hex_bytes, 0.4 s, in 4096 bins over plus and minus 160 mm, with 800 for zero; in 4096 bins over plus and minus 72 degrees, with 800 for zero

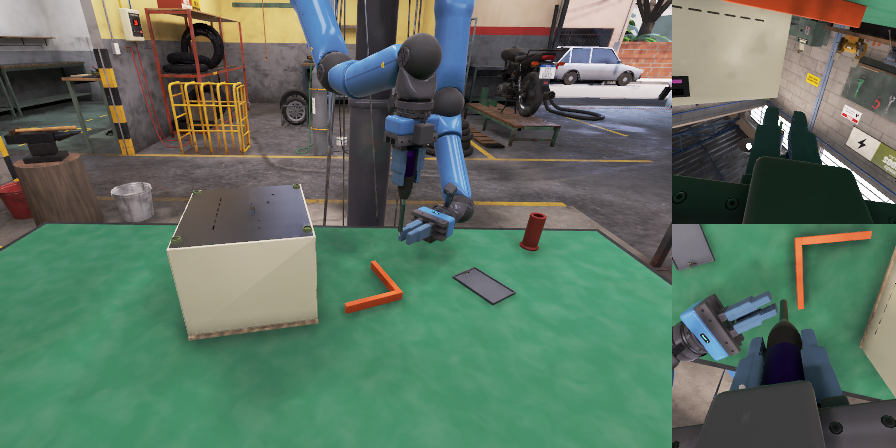R 147 239 672, 0 100 0, -89 0 -46, 31. L 169 389 691, -75 1 -66, 66 -1 -75, 12. Base. Camera 492, 0 46 89, 100 -1 0

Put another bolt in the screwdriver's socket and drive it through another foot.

80B83679480080081DC5C80A81079D85181C84AD56800800800
